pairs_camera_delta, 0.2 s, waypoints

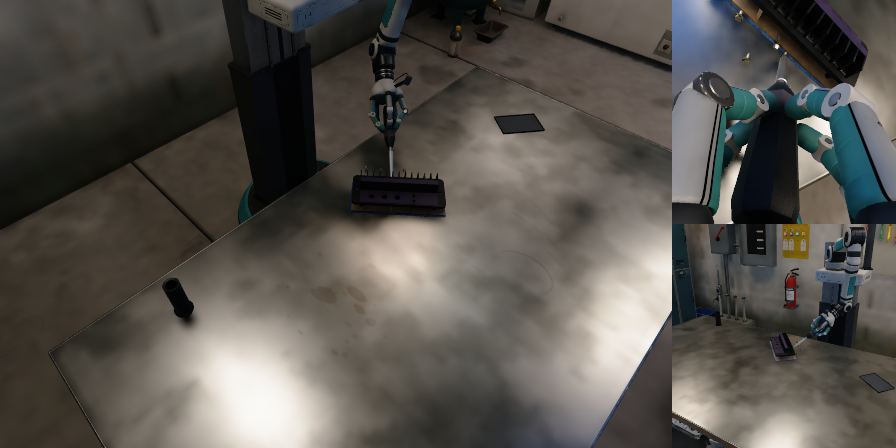R 164 -303 1393, 6 99 -8, -96 8 28, 26, tips 0 -22 143, 15 -5 143, 5 17 142, -19 15 144, -25 -11 145. Base. Camera 973, -1 -65 -76

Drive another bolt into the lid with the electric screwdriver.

position x=+0 y=+1 z=+0 grip=-15 thumb thumb_x=-3 thumb_y=+24 thumb_z=-16 index index_x=-26 index_y=+8 index_z=-19 middle middle_x=-10 middle_y=-26 middle_z=-19 ring ring_x=+21 ring_y=-34 ring_z=-31 little little_x=+38 little_y=+17 little_z=-32 | base forward=+0 left=+0 turn_left=+0.0
